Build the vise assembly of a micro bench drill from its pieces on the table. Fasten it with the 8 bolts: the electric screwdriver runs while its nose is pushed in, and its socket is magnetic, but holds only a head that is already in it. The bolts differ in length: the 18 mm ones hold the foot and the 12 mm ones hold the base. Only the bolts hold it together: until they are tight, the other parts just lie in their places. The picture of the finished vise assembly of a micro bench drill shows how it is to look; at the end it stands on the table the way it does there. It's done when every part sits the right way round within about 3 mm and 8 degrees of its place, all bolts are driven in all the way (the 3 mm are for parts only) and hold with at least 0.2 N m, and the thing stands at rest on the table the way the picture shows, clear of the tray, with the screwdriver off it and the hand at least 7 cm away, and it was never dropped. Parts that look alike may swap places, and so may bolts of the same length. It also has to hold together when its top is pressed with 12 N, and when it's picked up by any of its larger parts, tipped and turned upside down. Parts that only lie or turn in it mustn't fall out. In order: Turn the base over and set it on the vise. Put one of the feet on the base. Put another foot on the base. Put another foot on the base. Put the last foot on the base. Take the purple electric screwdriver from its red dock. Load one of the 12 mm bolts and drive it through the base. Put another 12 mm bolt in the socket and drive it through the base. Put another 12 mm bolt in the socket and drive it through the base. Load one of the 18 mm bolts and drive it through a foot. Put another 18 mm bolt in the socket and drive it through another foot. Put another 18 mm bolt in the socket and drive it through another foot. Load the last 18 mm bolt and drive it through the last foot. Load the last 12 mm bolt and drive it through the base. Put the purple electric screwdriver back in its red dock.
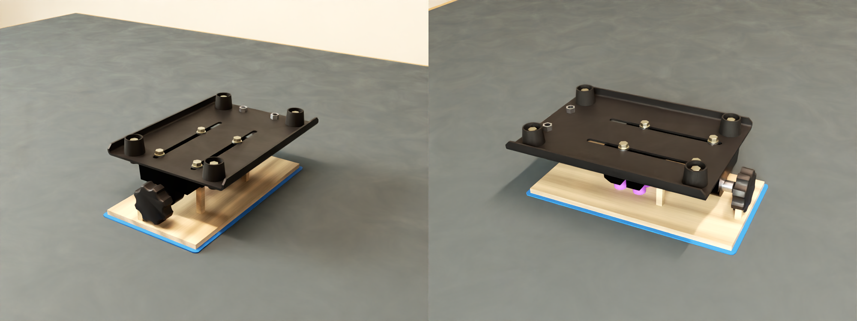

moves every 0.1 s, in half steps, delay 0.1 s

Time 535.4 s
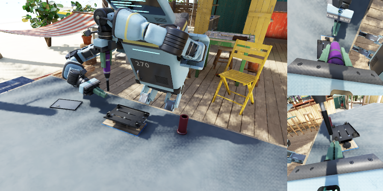C528 R458615465586523454453500412002e387599564 L459575465497600502547499588033e532538437

hold
hold
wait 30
L500500500
L500504500
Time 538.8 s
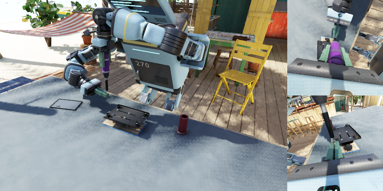C528 R459615465586521454453500412002e388602563 L459575465497600502547500588033e531538438

L500508500
L499508498
L499506498
L500506500
